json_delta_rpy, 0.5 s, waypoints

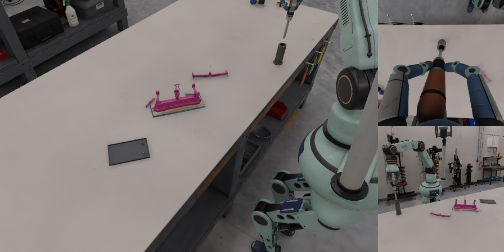R 376 -466 281, -3 -4 -100, 50 86 -5, 21, tips 0 -26 145, 14 6 143, -14 6 143. Base. Camera -13 787 836, 42 -55 -73, -80 -60 -1

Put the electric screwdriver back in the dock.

{"arm": {"position": {"x": -1.7, "y": 0.5, "z": -11.5}, "grip": 0.05, "thumb": {"thumb_x": 0.0, "thumb_y": 29.1, "thumb_z": -16.0}, "index": {"index_x": -21.0, "index_y": -19.0, "index_z": -18.0}, "middle": {"middle_x": 21.0, "middle_y": -18.9, "middle_z": -18.0}}}
